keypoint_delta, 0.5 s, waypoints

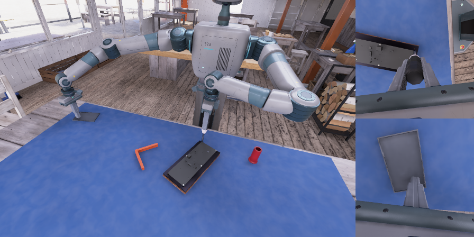R -648 704 915, 0 100 1, -36 1 -93, 0. L 173 567 692, 0 100 0, 35 0 94, 32. Base. Camera 726, 3 61 79, 100 -4 0

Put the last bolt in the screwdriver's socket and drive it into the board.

R512495506508500497495500505 L500504500496500491503500509 B500500500
